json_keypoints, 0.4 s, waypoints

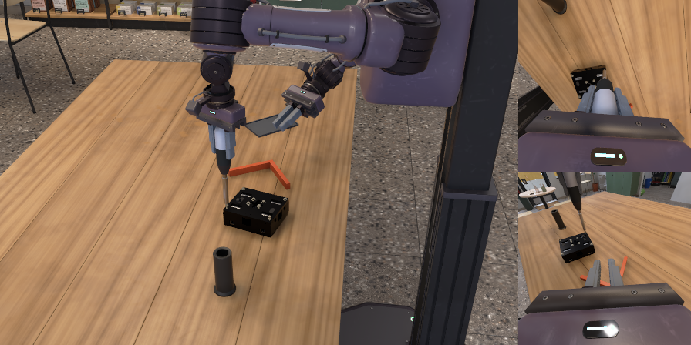R 342 -222 143, 56 72 -42, 79 -61 0, 14. L 438 44 209, 0 0 -100, 86 -51 0, 35. Base. Camera 144 1197 896, 15 -83 -53, -99 -16 -3
{"right": {"points": [274.9, -307.7, 192.5, 328.4, -211.0, 142.7, 355.4, -232.0, 142.7]}, "left": {"points": [438.3, 43.9, 328.5, 461.7, 29.9, 208.5, 414.6, 57.5, 208.5]}, "base": [0.0, 0.0, 0.000]}

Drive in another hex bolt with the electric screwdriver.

{"right": {"points": [275.0, -307.8, 192.5, 328.4, -211.1, 142.6, 355.5, -232.2, 142.6]}, "left": {"points": [437.4, 44.9, 321.5, 446.1, 39.6, 201.5, 428.8, 49.7, 201.5]}, "base": [0.1, 0.0, 0.000]}
